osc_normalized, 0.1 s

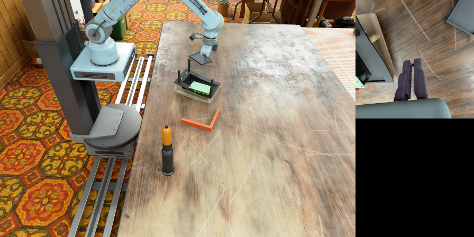R 626 -88 853, -8 2 -100, 25 97 0, 6. Base. Camera 577 -1227 1508, -6 72 -69, 100 9 0

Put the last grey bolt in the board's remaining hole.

[0.016, -0.093, 0.014, -0.004, 0.018, 0.194, 0.91, 0.000, 0.000, 0.000]
